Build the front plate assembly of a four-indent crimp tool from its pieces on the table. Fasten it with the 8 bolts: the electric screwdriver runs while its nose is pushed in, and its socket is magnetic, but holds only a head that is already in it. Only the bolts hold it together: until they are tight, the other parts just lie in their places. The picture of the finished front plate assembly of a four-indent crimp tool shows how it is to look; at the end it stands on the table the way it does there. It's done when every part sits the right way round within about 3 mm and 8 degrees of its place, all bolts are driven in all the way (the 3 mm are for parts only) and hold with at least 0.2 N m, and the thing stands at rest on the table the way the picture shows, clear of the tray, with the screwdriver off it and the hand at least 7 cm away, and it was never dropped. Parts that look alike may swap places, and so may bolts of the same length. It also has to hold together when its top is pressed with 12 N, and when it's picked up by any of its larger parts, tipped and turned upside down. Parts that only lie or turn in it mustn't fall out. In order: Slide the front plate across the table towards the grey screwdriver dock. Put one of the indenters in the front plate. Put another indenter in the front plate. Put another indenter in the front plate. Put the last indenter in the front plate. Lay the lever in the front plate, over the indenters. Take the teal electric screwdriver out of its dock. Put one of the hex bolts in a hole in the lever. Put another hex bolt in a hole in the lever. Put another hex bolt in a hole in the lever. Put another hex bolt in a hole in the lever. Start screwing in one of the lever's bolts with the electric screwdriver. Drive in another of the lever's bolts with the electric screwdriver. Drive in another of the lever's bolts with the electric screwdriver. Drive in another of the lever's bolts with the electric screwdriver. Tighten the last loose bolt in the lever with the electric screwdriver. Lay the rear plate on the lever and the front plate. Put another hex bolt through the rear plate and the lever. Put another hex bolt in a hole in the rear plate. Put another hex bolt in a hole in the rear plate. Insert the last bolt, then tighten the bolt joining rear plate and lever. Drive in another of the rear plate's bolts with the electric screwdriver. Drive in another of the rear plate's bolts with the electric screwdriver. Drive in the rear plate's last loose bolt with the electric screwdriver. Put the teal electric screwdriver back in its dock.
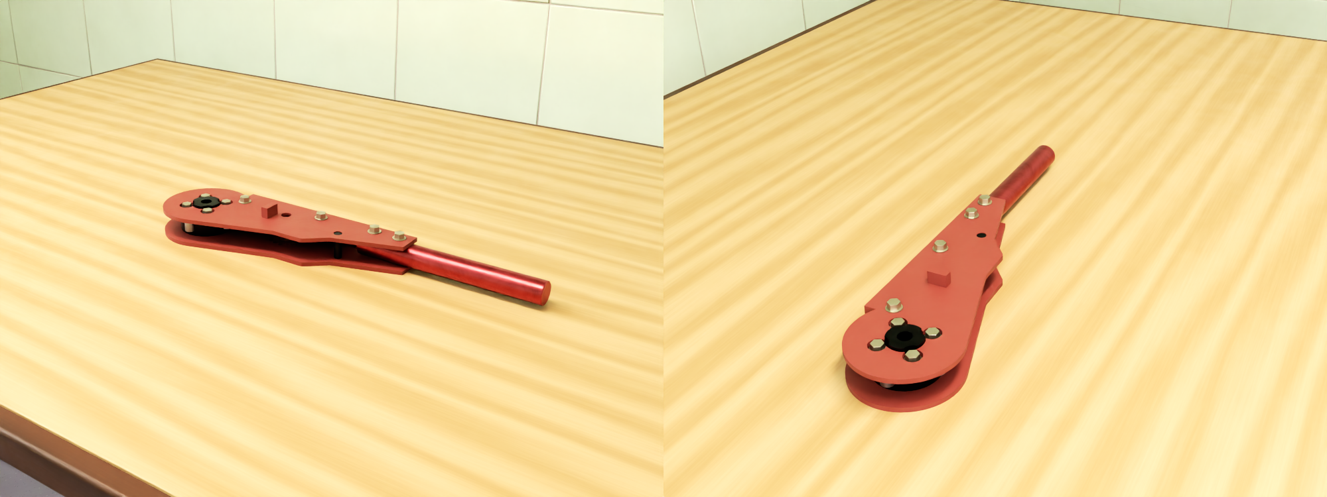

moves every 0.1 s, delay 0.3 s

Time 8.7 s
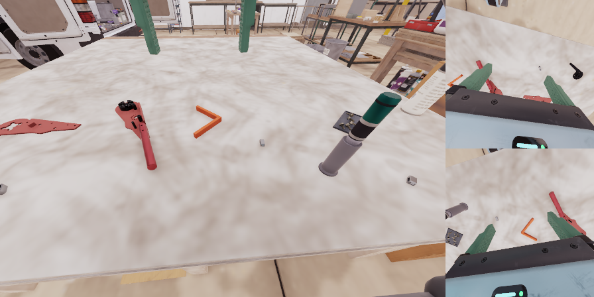C546 R493514312500600500400500492110e557494287 L402514278500600500400500492110e375487212 E496546

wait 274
R500498500 L500498500
R500492499e500493498 L500493499e502491497
R500485498e500485496 L500486498e503482495
R500479498501500500500e500478495 L500479498501500500500e504475494
R500475499e499475494 L500475499e504470495
R500471500e498471493 L500471500e504466496
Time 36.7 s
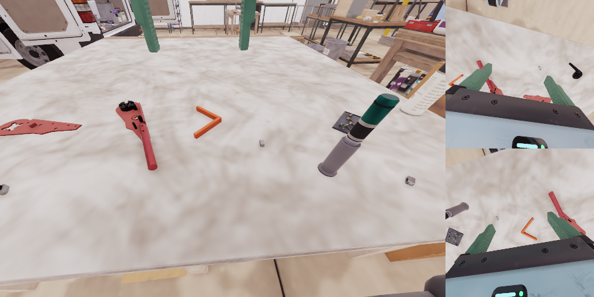C546 R493513312500600500400500492110e557495287 L402514279500600500400500492110e375488212 E496546

R500469501e498468493 L500469501e504463497
R500467501e498466494 L501467501e502461498
R500467500e499465496 L500467500e500460498
R499469500e500466499 L500469500e497460498
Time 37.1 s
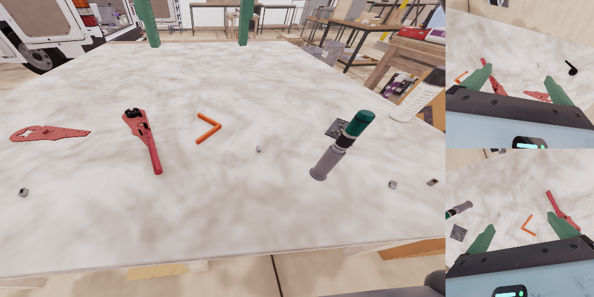C546 R493512315500600501400500492110e556495287 L402513282500600500400500492110e377486213 E496546

R499472501e501468502 L500472501e495462499
R499477502e502471504 L500477501e492465500
R499483502e504477506 L500484501e491470500
R499490502499500499500e504484508 L500490502e490477500
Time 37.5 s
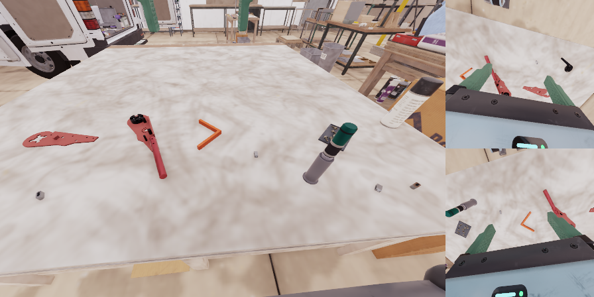C546 R493508318499600501400499492110e553492285 L402509285500600500400500492110e381483215 E496546

Re504491508 L500497502499500500500e491486502
R499501501
hold
hold
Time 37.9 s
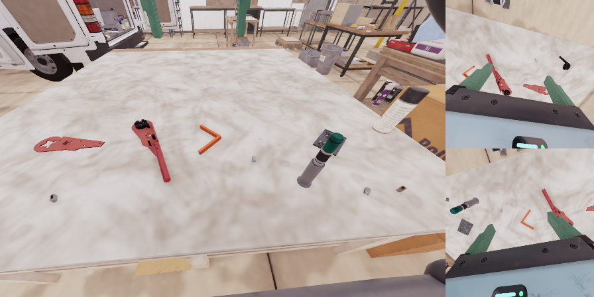C545 R493512321500600500400500492110e552494287 L402512288500600500400500492110e381484218 E496546

hold
hold
hold
B500500498
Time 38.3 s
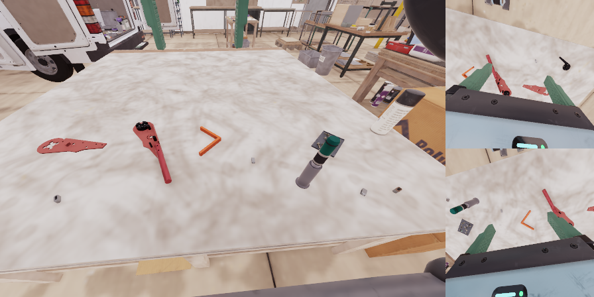C546 R492515322500600500400500492110e553495289 L402515288500600499400500492110e380484219 E496546

B500499489
B500498473
B500496456
B500495444
B499494436
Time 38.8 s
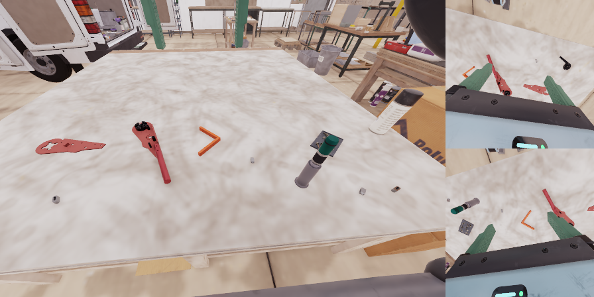C545 R492515321500600500400500492110e553495289 L402515288500600500400500492110e380484219 E496546

B499494433
R500499499 B499495433
B500495440
L499500500 B500496451
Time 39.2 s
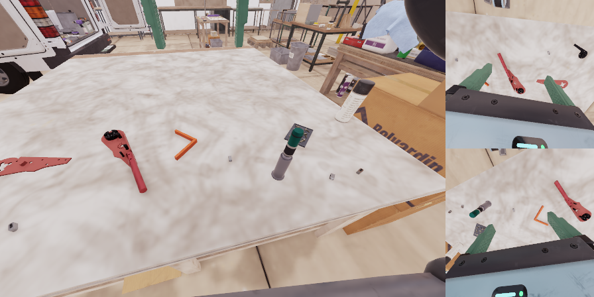C546 R492515322500600500400500492110e553495289 L402515288500600499400500492110e380484219 E496546

B500497465
B500499482
hold
hold
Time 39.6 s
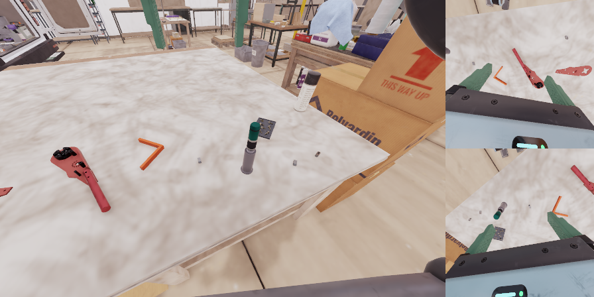C546 R492514321500600500400500492110e553495289 L402515288500600499400500492110e380484219 E496546

hold
hold
hold
hold
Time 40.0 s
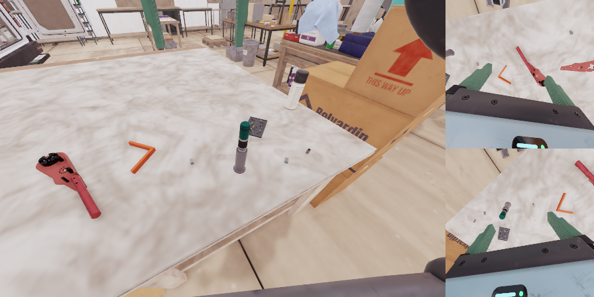C546 R492514321500600500400500492110e553495289 L402515288500600499400500492110e380484219 E496546

R500500500
hold
hold
hold
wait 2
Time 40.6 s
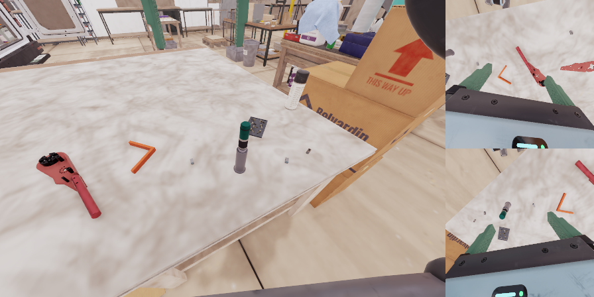C546 R492514321500600500400500492110e553495289 L402515288500600500400500492110e380484219 E496546

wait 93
L498500500500499500500
L494500499501498499500
L490500499502496499500
L486501498502495498500e496504492
L483501497502494497500
L479502497502492497500e493507489
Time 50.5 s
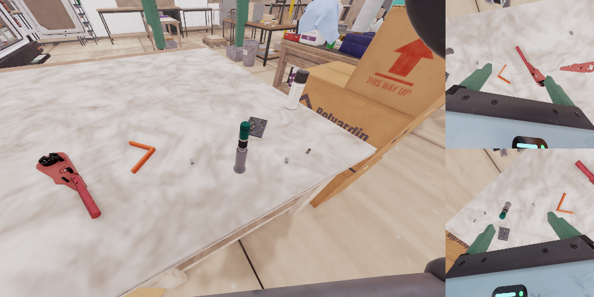C546 R492514322500600500400500492110e553495289 L400515288501600500400501490110e379485218 E496546

L475504496503491497500
L473505495503490496500e490511486
L470507494503490495500
L468509493503489495500e490514485
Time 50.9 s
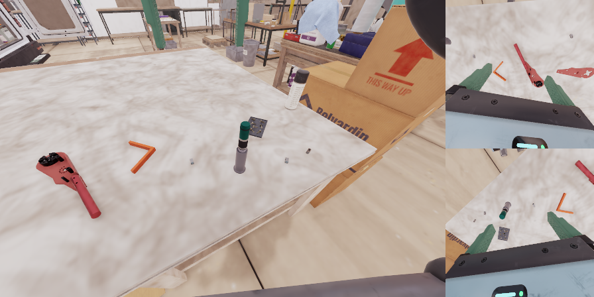C546 R492514321500600500400500492110e553495289 L392515287505600504402506480110e377487214 E496546

L466513493503488495500
L465515493503487494500e488519485
L465519493503487493500e488521485
L466523493502487492500
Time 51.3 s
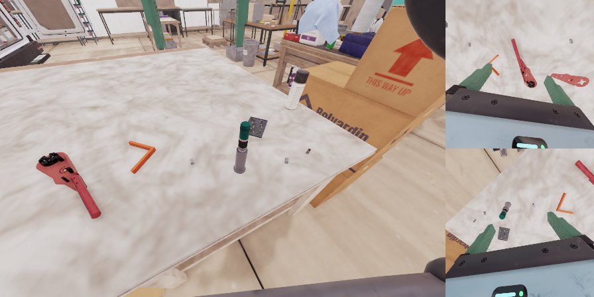C546 R492514322500600500400500492110e553495289 L379519284511599510407514465110e372493208 E496546

L467527493502487492500e487527489
L468531495501488492500
L471535497501489491500
L474539499500489491500
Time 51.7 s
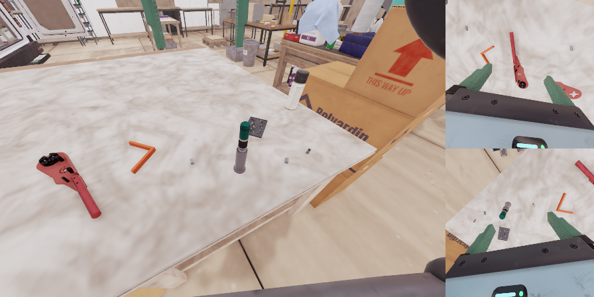C546 R492514322500600500400500492110e553495289 L364528281520596517418526448110e366503203 E496546

L479542502499490491500
L483544505498491492500e492530504
L488546509497492492500e491533509
L493546513497493492500e492532512
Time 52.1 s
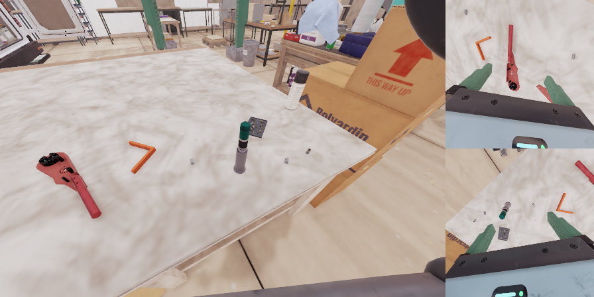C546 R492515322500600500400500492110e553495289 L352544280530593522432537436110e361517200 E496546

L498545516497495493500e495528515
L503546518496497495500
L506543521495497496500
L509538524495498497500e498523525
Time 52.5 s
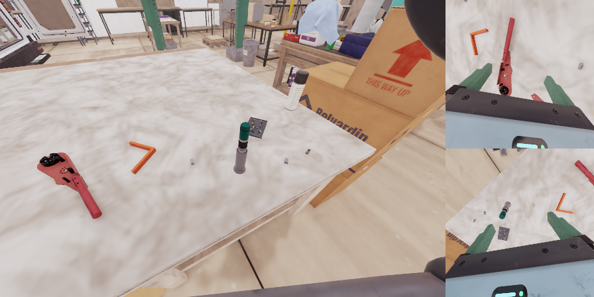C545 R492515322500600500400500492110e553495289 L347564285539589523445542428110e357531203 E496546

L513537525495500498500e500519527
Re501500500 L515534526495500500500e502514527
L516530527495501501500
L518524530495501503500e504507533
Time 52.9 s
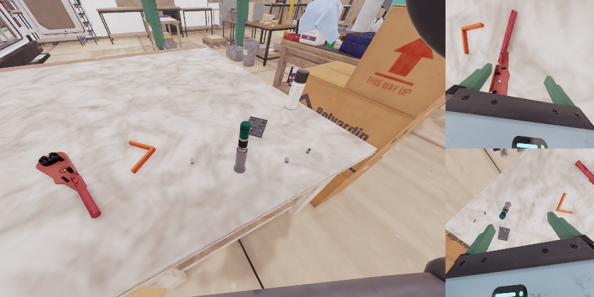C546 R492515322500600500400500492110e553496289 L351582295544588517450540423110e356542213 E496546

L518518531496502505500e506499533
Re500501500 L515518526496503506500e506499530
L513515524496503506500
L510509523497502507500e507496527
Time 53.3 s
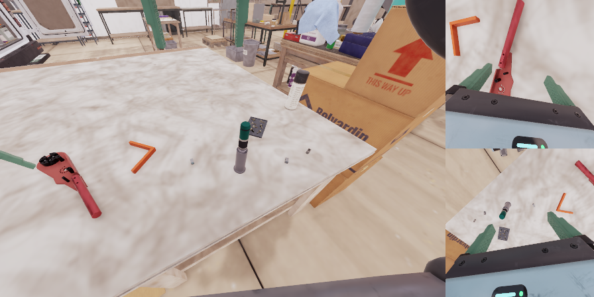C546 R492515322500600500400500492110e553495289 L358594306542590510448533421110e357548225 E496546

L509504522497502508500
L507502521498502509500e508489523
L506501519498502509500
L502497518499501509500e508488519
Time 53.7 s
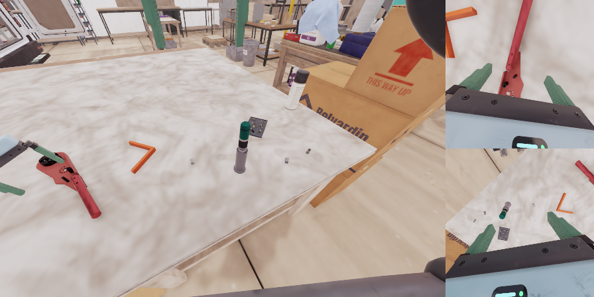C546 R492514322500600500400500492110e553495289 L363599316533594503442523422110e360546238 E496546

L501496516499501509500
L500494514499501509500e508487515
L499493512499501509500
L498492511500501508500e507487511
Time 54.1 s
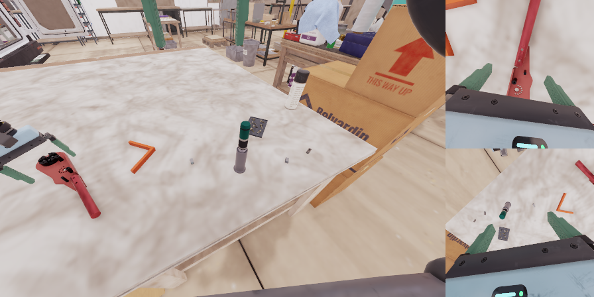C546 R492514321500600500400500492110e553495288 L365598324520598500438513423110e364541247 E496546

Re501500501 L497493509500501507500
L497493509501500506500e505490507
Re498503500 L497496506500500505500
L498493506501500504500e504491504
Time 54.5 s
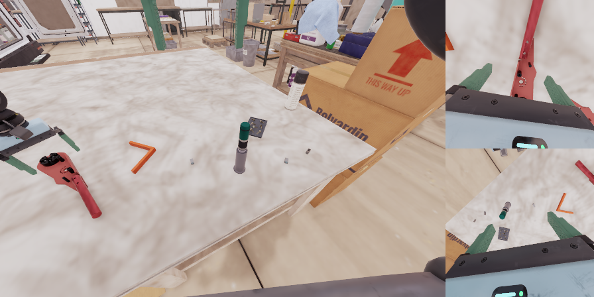C545 R492515322500600500400500492110e553495289 L364595331507600499435504424110e368537254 E496546

Re498503499 L498498502500500503500
Le502493502
Re498504500
Le501495501
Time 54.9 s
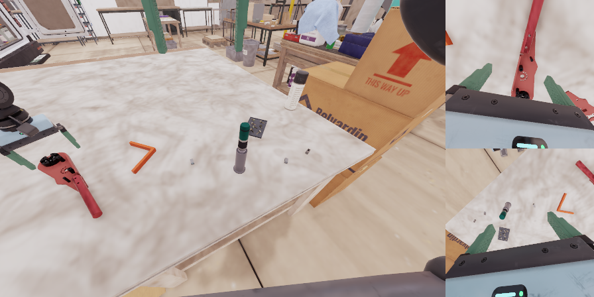C545 R492515322500600500400500492110e553495289 L363593333500600500435501424110e369535256 E496546

Re498505500
Le501497501
hold
hold
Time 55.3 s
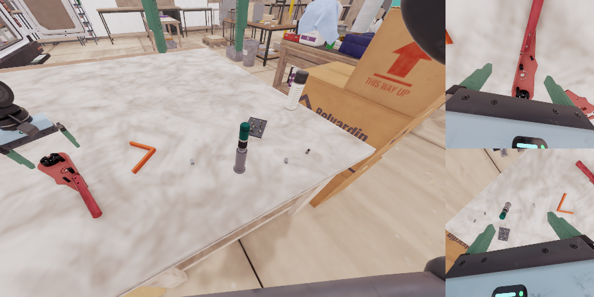C546 R492516322500600500400500492110e553496290 L363594333500600500435500424110e369535256 E496546

hold
L500501500500500500482
L500505500
L499510499500500500465
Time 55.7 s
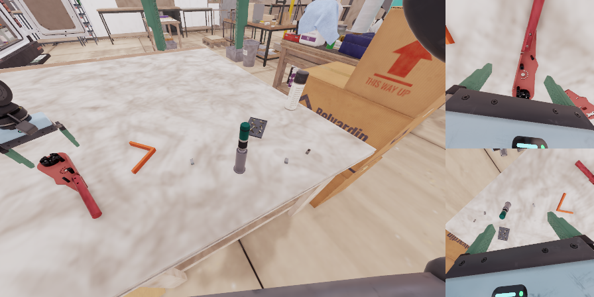C546 R492515322500600500400500492110e553495289 L363593333500600500435500424110e370533256 E496546

L500514499
L500515500499500500475
L501515500
L501515500500501500477
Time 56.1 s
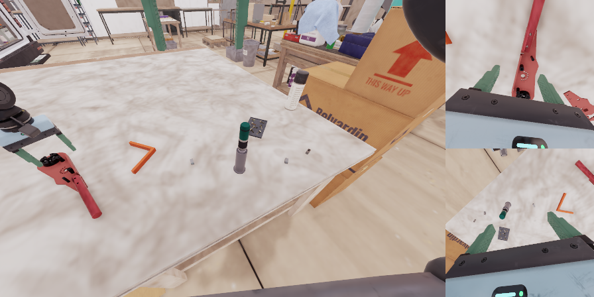C546 R492515322500600500400500492110e553495289 L363597333500600500435500424074e369535256 E496546

L500515500
L500515500500500500481
L500514500
L500512499
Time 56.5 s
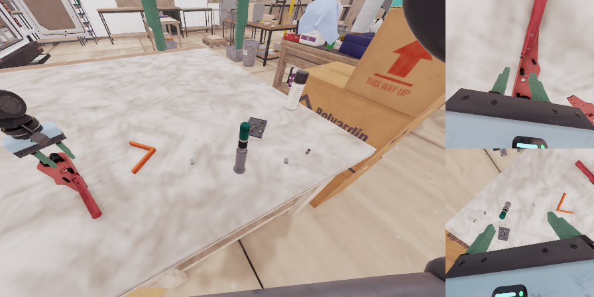C546 R492515322500600500400500492110e553495289 L363602333500600499435499424037e370537257 E496546

L500507499
hold
L500500500
hold
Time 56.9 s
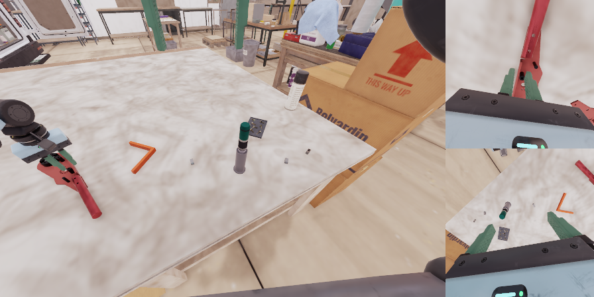C546 R492515322500600500400500492110e553495289 L363608332500600499435499424022e370540257 E496546

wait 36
L500505501
L499512501
L500516501500499501500
L500516500
L501515500501500500500e501502502
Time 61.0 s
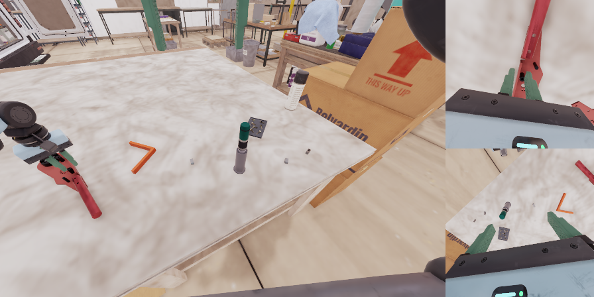C546 R492515322500600500400500492110e553495289 L363610333500600499435499424022e370540257 E496546

L500513500
L500508501
hold
hold
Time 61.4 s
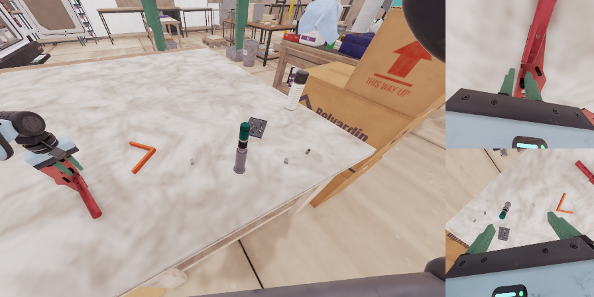C546 R492515322500600500400500492110e553496289 L363617333500600500435500424022e371543258 E496546

L500500500
hold
hold
L500500500500500500478
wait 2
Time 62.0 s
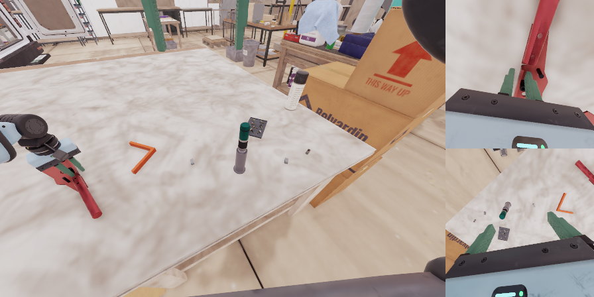C546 R492515322500600500400500492110e553496289 L363618333500600500435500424022e371543259 E496546

hold
hold
hold
hold
hold
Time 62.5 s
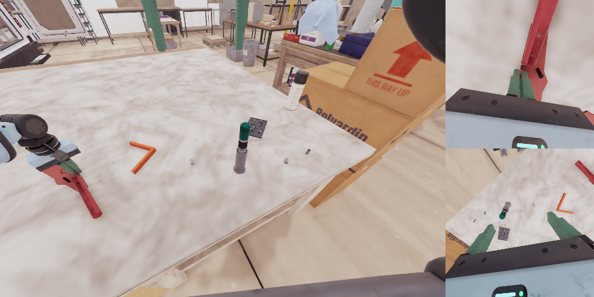C546 R492515322500600500400500492110e553496289 L363618333500600500435499424004e371543259 E496546

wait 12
L502500500
L506498498500498500500
L513497495500496500500
L524496491500492500500
L531496488500490500500
L533496486500489499500
L532497486499490500500
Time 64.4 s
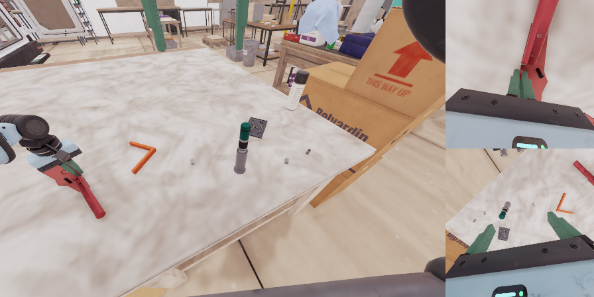C546 R492515322500600500400500492110e553495289 L366618331499600500438499422004e370543257 E496546

L533497486499490499500
L534497486499489499500e498494496
L534498485499489499500
L534498485499490500500
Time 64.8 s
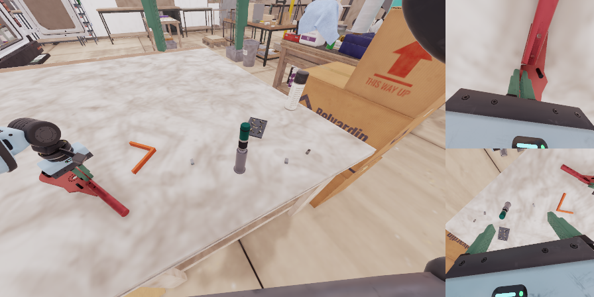C546 R492515322500600500400500492110e553495289 L381618325499600500452499412004e367541252 E496546

L533498485500490500500
L533497485500490500500
L533497485499490500500
L535498485499490499500e503496505
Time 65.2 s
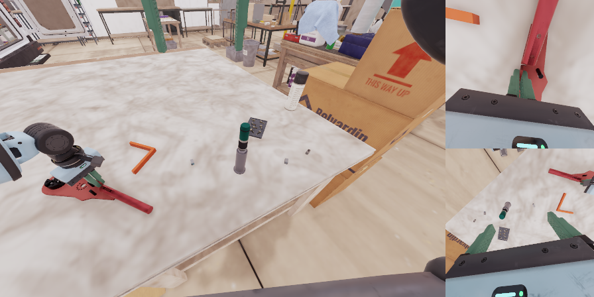C546 R492516322500600500400500492110e553496289 L393619320499600499465499406004e367541252 E496546

Re498502499 L534498486499489499500
L534498486499489500500e504497508
L532497486499490500500
L533497486500490499500
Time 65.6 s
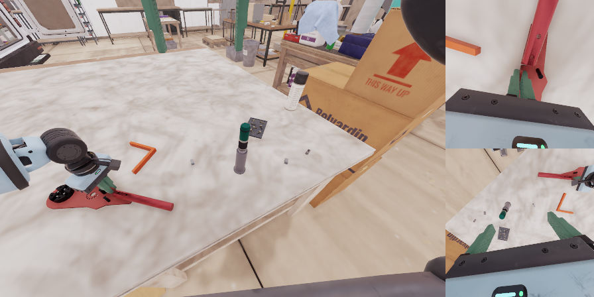C546 R492516322500600500400500492110e553496289 L406619314499600500479500402004e367540252 E496546

L530497486500491499500
L526498488500492499500
L518499492499495499500
L511500495499497499500
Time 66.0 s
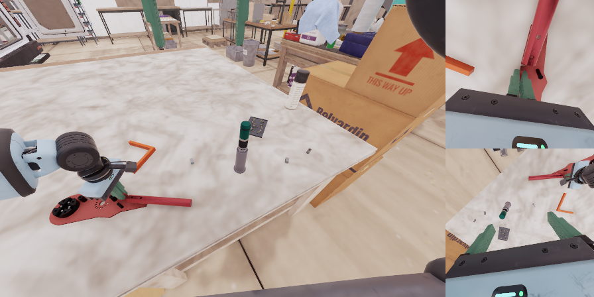C546 R493514321500600500400500492110e553495288 L420617308499600499495499400004e369538255 E496546

L505500498
hold
hold
hold
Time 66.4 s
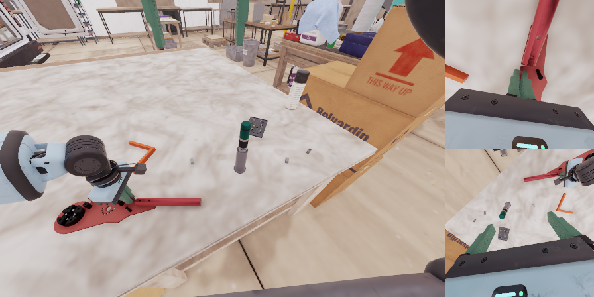C546 R492514321500600500400500492110e553495289 L426617305499600499501499400004e370538258 E496546

hold
L501500500499499500518
Le501496502
Re501499500 L500500501500499500500
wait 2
L499502499
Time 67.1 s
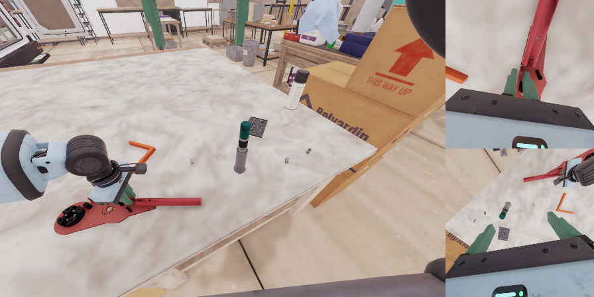C546 R493513321500600500400500492110e552494288 L426616305499600499501499400022e371536258 E496546

hold
hold
L500498500
L499488500
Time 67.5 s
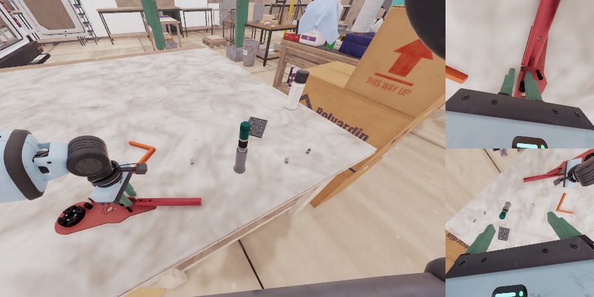C546 R492514322500600500400500492110e553495289 L426617305499600499502499400022e371537259 E496546

L499477500
L500475500
L500480500
L500489500
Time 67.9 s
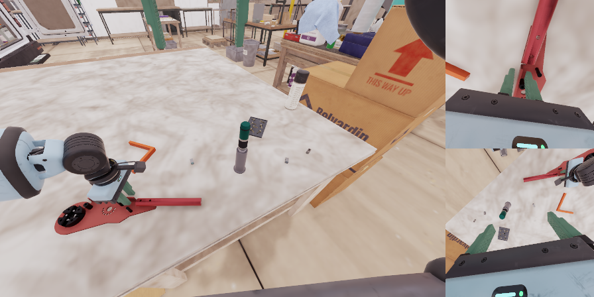C546 R492514322500600500400500492110e553495289 L426614305499600499502499400022e371536258 E496546

hold
hold
hold
hold
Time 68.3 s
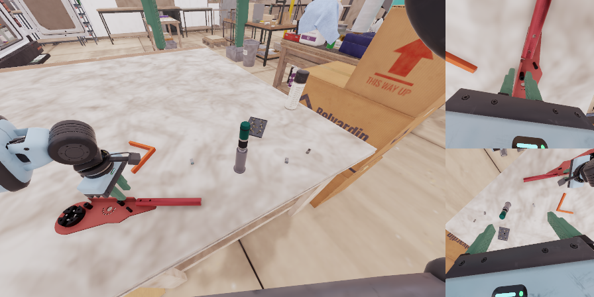C546 R492514322500600500400500492110e553495289 L426607305499600499502499400022e370533256 E496546

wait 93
L501498501500500499504
L506493504501499498500
L513491510502498495500
L524494521502496490500
L532499530503495486506
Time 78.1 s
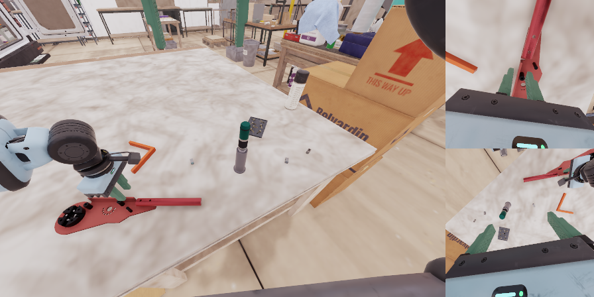C546 R492514322500600500400500492110e553495289 L426606306500600499502499400026e370533256 E496546

L536500534504494484500
L537500534504494483504
L538499534504494482500e514510517
Re500500500 L538498534503494482504
